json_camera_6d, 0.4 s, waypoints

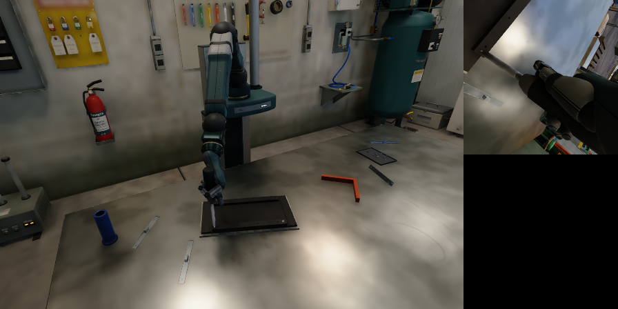R -100 127 702, -65 72 -23, 75 57 -35, 0, tips 67 96 77, 21 34 74, 5 34 71. Base. Camera 600, -5 -88 -47
{"arm": {"position": [-0.100, 0.127, 0.702], "rotation": [0.119, 0.403, 0.907, 0.746, 0.566, -0.349], "gripper": 0.000, "thumb": [0.067, 0.096, 0.077], "index": [0.021, 0.034, 0.074], "middle": [0.005, 0.034, 0.071]}, "base": [0.000, 0.000, 0.000]}

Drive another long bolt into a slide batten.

{"arm": {"position": [-0.100, 0.130, 0.704], "rotation": [0.120, 0.405, 0.907, 0.747, 0.565, -0.351], "gripper": 0.000, "thumb": [0.064, 0.096, 0.079], "index": [0.021, 0.035, 0.065], "middle": [0.005, 0.037, 0.061]}, "base": [0.000, 0.000, 0.000]}
